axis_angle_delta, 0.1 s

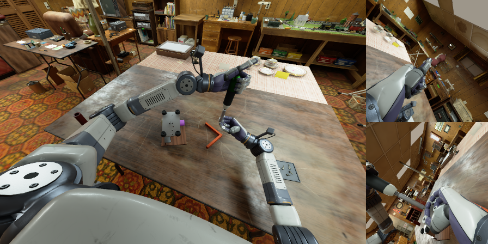R 544 20 191, -37 91 21, 93 38 0, 0, tips 16 40 106, 19 53 108, 6 45 63, -10 43 56, -22 42 51. L 531 -54 417, -26 -97 -3, -97 26 0, 0, tips 65 -95 79, 22 -36 65, 5 -34 68, -11 -34 68, -28 -43 74. Base. Head 22 49. Camera 122 29 649, 60 24 -76, 37 -93 0

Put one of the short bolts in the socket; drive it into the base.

right position: 0.0 0.2 0.3; rotation: -0.88 -0.47 0.01 0.1; thumb: 0.5 1.9 -1.2; index: 0.5 -2.1 -1.9; middle: 0.0 -0.1 0.1; ring: 0.0 0.0 0.0; little: 0.0 0.0 0.1
left position: -0.1 0.0 -0.3; rotation: -0.61 0.79 -0.06 0.4; thumb: -0.1 -0.1 0.0; index: 0.0 -0.3 -0.5; middle: 0.0 -0.4 -0.6; ring: 0.0 -0.3 -0.5; little: 0.0 0.0 -0.1
head: -0.1 0.0
